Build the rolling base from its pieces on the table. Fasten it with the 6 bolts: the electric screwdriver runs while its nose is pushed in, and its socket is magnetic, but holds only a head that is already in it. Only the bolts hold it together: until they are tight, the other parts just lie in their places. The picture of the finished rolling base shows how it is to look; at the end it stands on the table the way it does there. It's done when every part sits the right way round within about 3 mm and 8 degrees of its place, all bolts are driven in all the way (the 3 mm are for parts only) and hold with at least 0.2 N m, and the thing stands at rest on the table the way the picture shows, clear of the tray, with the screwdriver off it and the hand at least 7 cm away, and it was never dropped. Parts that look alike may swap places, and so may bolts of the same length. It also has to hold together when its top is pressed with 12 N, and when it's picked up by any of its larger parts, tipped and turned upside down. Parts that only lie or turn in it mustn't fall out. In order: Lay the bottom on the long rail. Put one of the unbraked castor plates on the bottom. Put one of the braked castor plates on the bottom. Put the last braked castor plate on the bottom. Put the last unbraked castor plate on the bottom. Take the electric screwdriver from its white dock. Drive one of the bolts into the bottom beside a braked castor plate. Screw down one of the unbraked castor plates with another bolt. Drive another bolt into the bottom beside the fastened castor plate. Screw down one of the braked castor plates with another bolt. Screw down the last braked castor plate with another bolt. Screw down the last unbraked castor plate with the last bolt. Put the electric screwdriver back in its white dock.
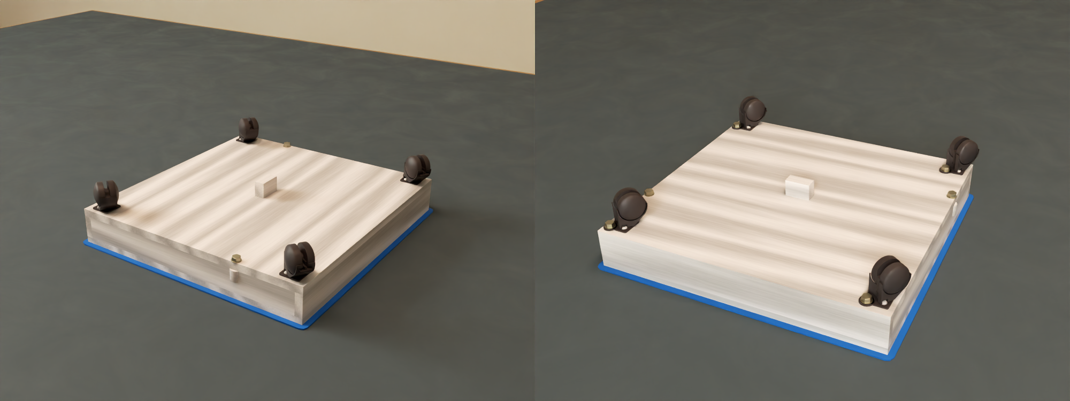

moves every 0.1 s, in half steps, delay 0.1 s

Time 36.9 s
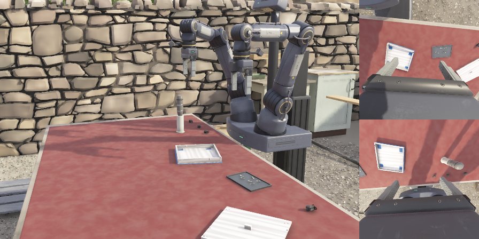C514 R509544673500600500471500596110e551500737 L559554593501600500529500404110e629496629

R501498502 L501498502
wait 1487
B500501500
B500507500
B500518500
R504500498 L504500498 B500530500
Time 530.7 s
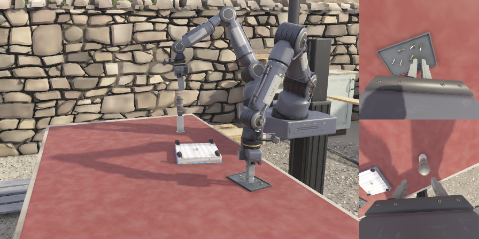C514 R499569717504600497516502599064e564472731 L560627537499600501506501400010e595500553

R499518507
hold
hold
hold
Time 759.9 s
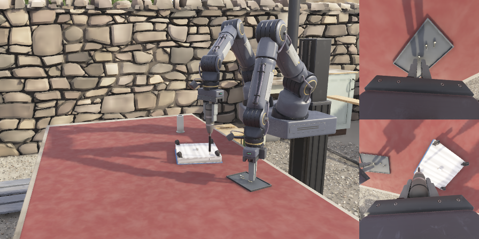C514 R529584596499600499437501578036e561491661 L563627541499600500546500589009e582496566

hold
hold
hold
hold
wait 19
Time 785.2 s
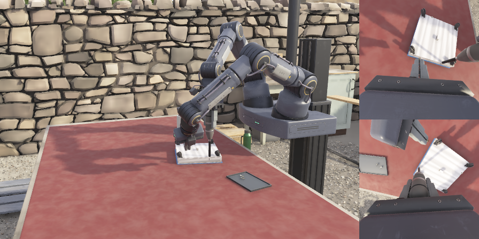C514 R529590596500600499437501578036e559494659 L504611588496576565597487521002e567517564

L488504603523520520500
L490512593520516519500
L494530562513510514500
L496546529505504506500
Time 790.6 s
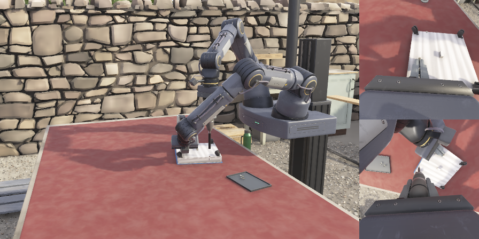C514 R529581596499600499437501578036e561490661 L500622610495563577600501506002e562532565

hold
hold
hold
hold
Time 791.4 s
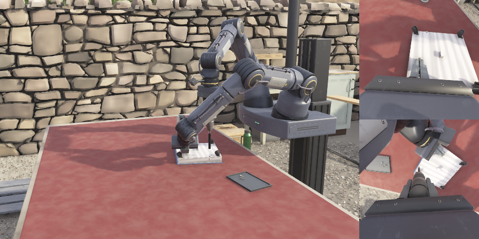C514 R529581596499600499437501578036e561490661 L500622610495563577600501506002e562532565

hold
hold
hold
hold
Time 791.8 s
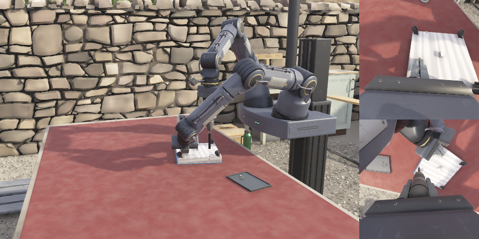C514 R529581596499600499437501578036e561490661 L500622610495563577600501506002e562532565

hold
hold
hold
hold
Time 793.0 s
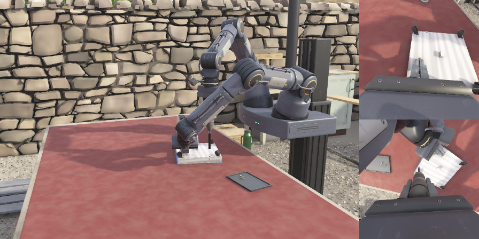C514 R529581596499600499437501578036e561490661 L500622610495563577600501506002e562532565

hold
hold
hold
hold
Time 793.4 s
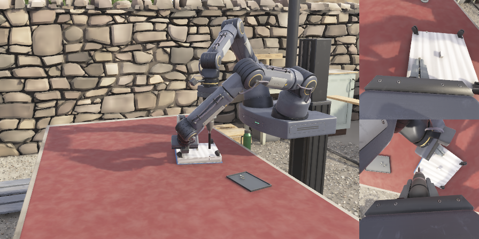C514 R529581596499600499437501578036e561490661 L500622610495563577600501506002e562532565

hold
hold
hold
hold
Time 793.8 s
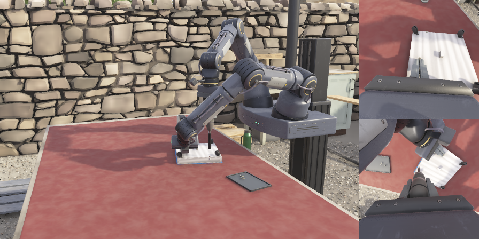C514 R529581596499600499437501578036e561490661 L500622610495563577600501506002e562532565

hold
hold
hold
hold
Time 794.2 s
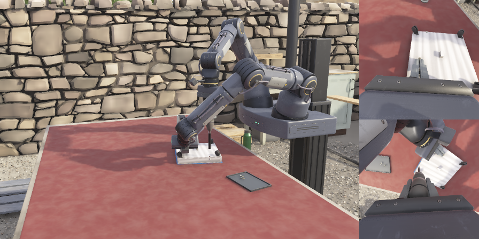C514 R529581596499600499437501578036e561490661 L500622610495563577600501506002e562532565

hold
hold
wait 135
R506492508 L503498501
R517482523496496500500 L503482501
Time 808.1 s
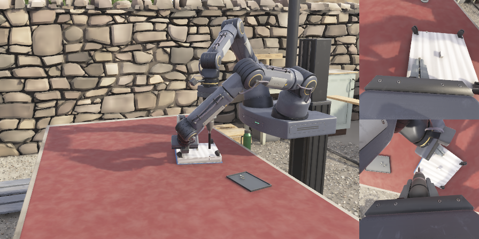C514 R529581596499600499437501578036e561490661 L500622610495563577600501506002e562532565

R533470542491490500500 L510464498502500499500
R548458561488484499500 L529456491507498501500
R556452573487480500500 L549458482512494501500
R555450576485480500500 L560462477516492501500
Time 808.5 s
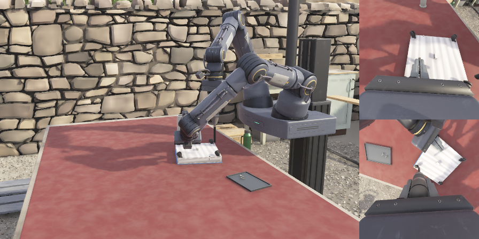C514 R536574606500600492431506572036e564481672 L504616608493561579600501507002e565527563

R541450574483478501500 L562466476518494500500e554488450
R506452565480474500500 L550474479513496500500
R466458549478472501500 L533484489509498500500
R424470527479474503500 L514492498
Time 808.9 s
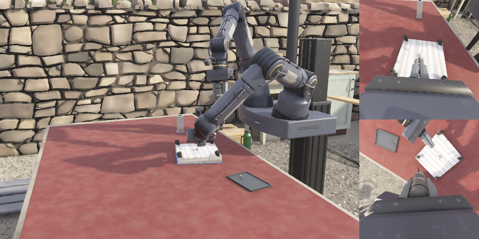C514 R541564620502598478419514557036e567470695 L516609603489552585599501512002e576522553

R400480509480476505500
R395490496483478506500
R408498492485482505500
R440518486488488503500
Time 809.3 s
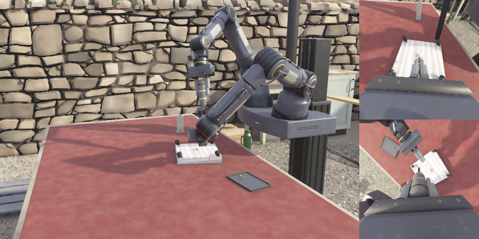C514 R520561621504594465410518539036e558473702 L517609603489551585599501512002e578522552

R475536483
R494542483
R500534487
R504518494
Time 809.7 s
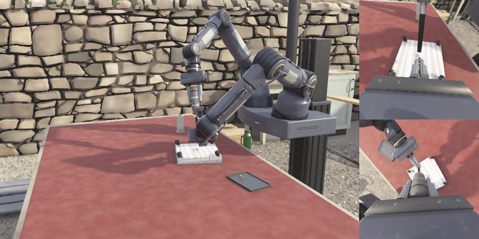C514 R514569617505592462408519535036e550478699 L517609603489551585599501512002e578521552

hold
hold
hold
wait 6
R501496502498498501500
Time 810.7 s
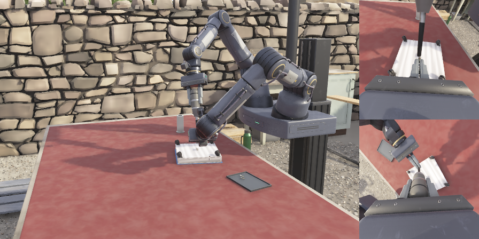C514 R515571617505593462408519536036e549479698 L517609603489551585599501512002e578521552

hold
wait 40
R502498504
R503502505
R504504505
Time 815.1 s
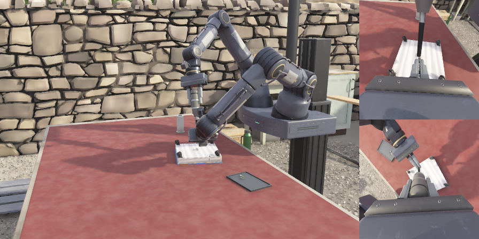C514 R515571617505592462408519535036e549479698 L517609603489551585599501512002e578521552

R504504505
R504504503
R503504501
hold
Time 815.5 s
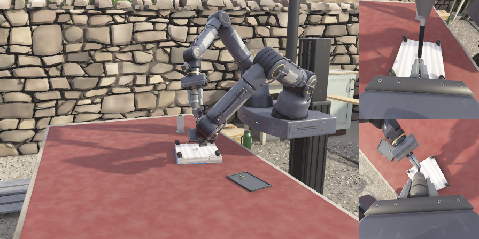C514 R515572617505592462408519535036e549480698 L517609603489551585599501512002e578521552

R503498501
R504498503
R503500507
R501500506 L501496502
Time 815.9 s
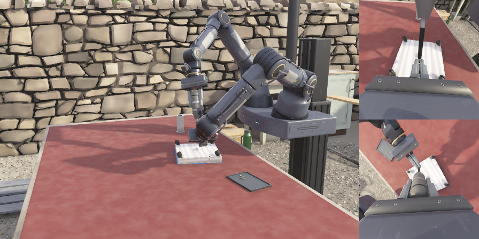C514 R515573617504592462408519535036e548480697 L517609603489551585599501512002e578521552

R496496500
R497494495
R506494495 L503498501
R509496500
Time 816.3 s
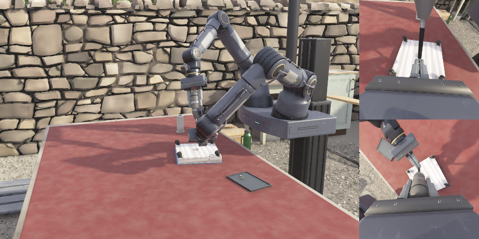C514 R515573617505592462408519535036e548480697 L516609603489551585599501512002e578521552

R506500508
R498500510
R493498503
R496496497
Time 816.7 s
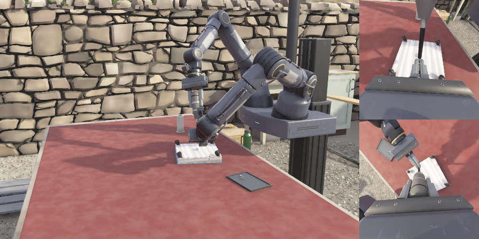C514 R515573617504592461408519535036e548480698 L517609603489551585599501512002e578521552

R506494493501502502500
R509496496499510498500
R504498503498524492500
R500498504499532487500
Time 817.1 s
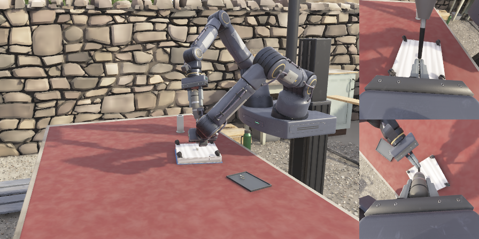C514 R515573616504593463409519538036e549480696 L517609603489551585599501512002e578521552

R500498504500536485500
R501498502500536487500
R501496502500536487500
R501496502500536487500
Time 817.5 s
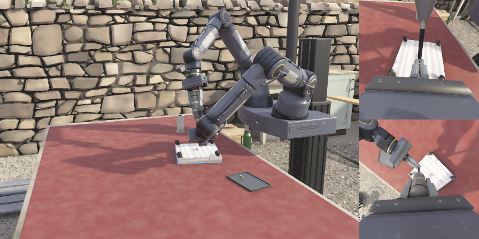C514 R515573617504592462424528559036e550479695 L517609603489551585599501512002e578521552

R501496502500536487500
R501496502499526489500
R499496503500512496500
hold
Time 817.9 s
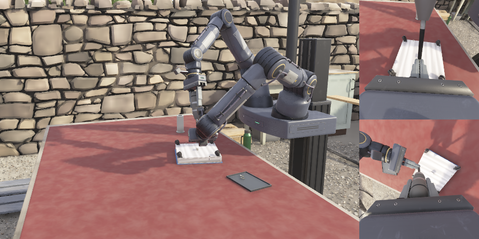C514 R515573617505592462443534575036e552478694 L517609603489551585599501512001e578521552

R502496504
hold
hold
hold
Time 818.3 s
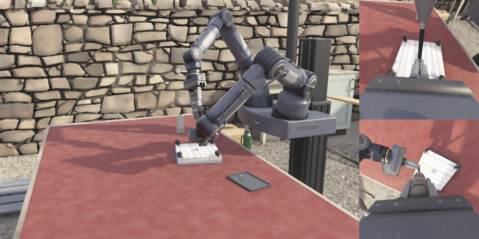C514 R515574617505592462445534576036e552478694 L517609603489551585599501512002e578521552

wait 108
L501500502500500500514
L501500502500500500508
hold
hold
hold
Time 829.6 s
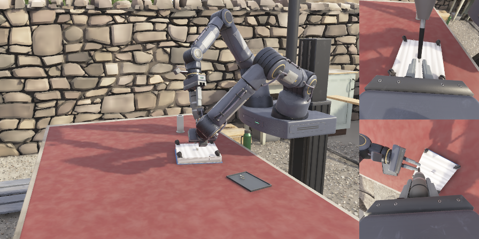C514 R515573617504592462445534576036e552478694 L517609603489551585599501512016e578522552

hold
R502492504 L504494498
R500476509500500500500 L505486482497498499500
R493464503504500500500 L510474469496496495500
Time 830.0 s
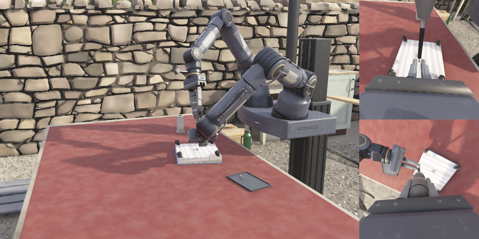C514 R515573617504592462445534576036e552478694 L517609603489551585599501512009e578521552

R476462478514500502500 L523458460487492486500
R460474448526500503500 L538446458478486477500
R453494427533500504500 L546436452470480470500
R452518425533500504500 L552434447467474467500
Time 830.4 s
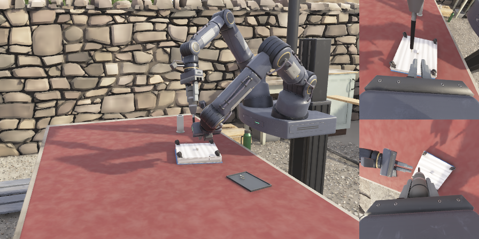C514 R510567612504596473444525579035e553480686 L521601594489560579598492519009e583509554

R455536433529500506500 L557436443462470467500
R464546446522500505500 L560450439461468468500
R477548464515500504500 L564478435458462467500
R488544484508500503500 L565510432457460469500
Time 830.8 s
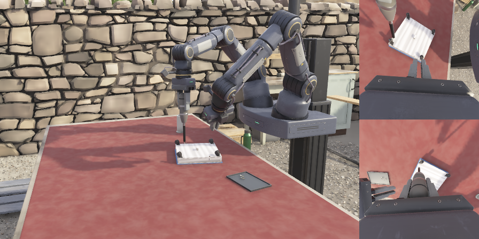C514 R501574597501600495444504583036e548501661 L533588582491581558587478544009e594487565

R496536495 L559544437460462475500
R500528500 L554568442462462480500
R501512502 L549582449465466486500
L546584452468468488500
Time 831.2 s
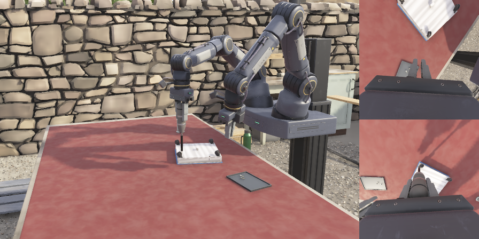C514 R499583595499600499444500583036e547509656 L546596567495595530565480573009e597481572

L547586454469468490500
L543584456470470492500
L533574467476478496500e447538500
L522564481484486499500
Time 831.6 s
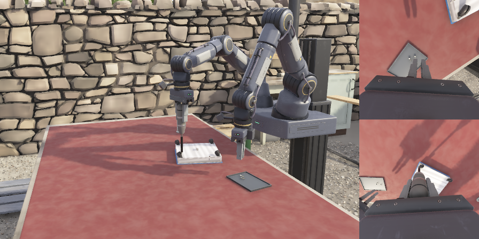C514 R499583595499600499444500583036e547509656 L556615557498600508545494589009e587486573

L512552492
L503536501497498499500
L499518503
hold
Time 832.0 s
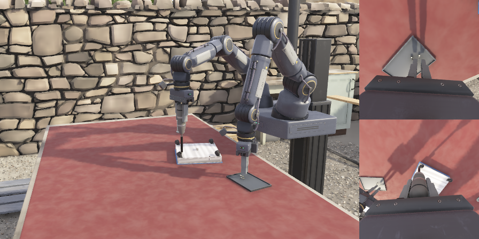C514 R499583595499600499444500583036e547509656 L558627554499600501539500592009e579494571

hold
hold
hold
hold
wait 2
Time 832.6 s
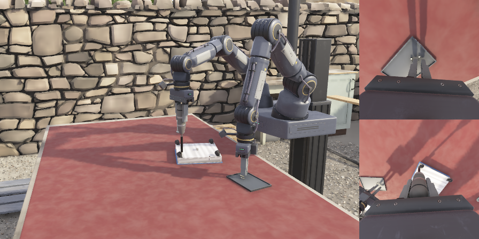C514 R499583595499600499444500583036e547509656 L558628554499600500539500592009e579494571

hold
hold
hold
hold
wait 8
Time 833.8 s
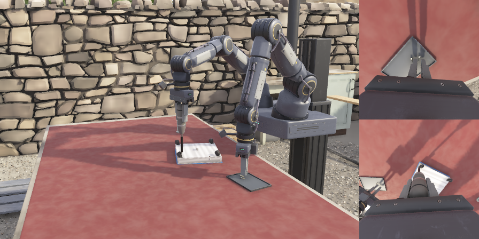C514 R499583595499600499444500583036e547509656 L558628554499600500539500592009e579494571

hold
hold
hold
hold
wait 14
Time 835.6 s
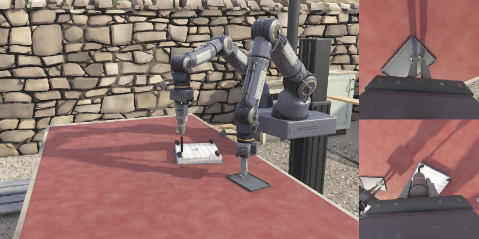C514 R499583595499600499444500583036e547509656 L558628554499600500539500592009e579494571

hold
hold
hold
hold
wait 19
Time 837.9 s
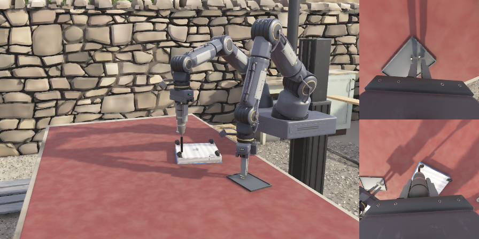C514 R499583595499600499444500583036e547509656 L558628554499600500539500592009e579494571

hold
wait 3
R501500502
R501504502
R501506502
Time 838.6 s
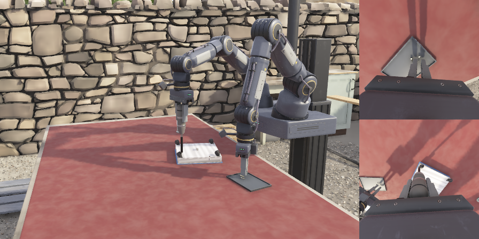C514 R499584595499600499444500583036e547509656 L558628554499600500539500592009e579494571

R502504504
R502502504
R502502504
hold
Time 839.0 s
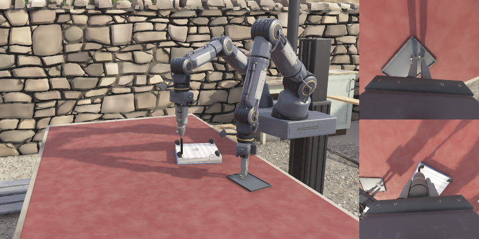C514 R499585594499600499444500583036e547510656 L558628554499600500539500592009e579494571

R502500504
R502500504
R502502504
R502502504
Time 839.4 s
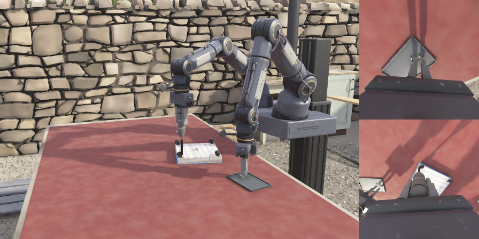C514 R499587595499600499444500583036e547510656 L558628554499600500539500592009e579494571

R502502504
hold
hold
hold
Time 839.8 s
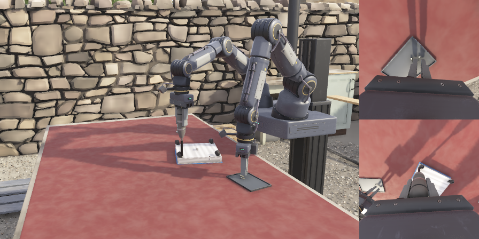C514 R499587595499600499444500583036e547510656 L558628554499600500539500592009e579494571

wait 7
R501498502
R504500503
hold
R504500503
R500500504
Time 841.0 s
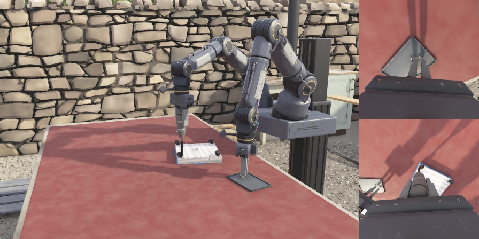C514 R499588595499600499444500583036e547510656 L558628554499600500539500592009e579494571

hold
R496498502
R500498500
R502498499
